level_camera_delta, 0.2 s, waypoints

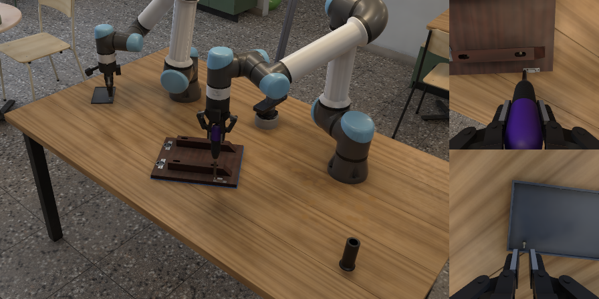R -466 1054 1875, 0 100 0, -21 0 98, 12. L 6 890 1315, -1 100 -1, 98 1 -17, 31. Camera 1866, 2 59 81, 100 -4 0

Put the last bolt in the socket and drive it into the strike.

R500500500 L500504500500500500490
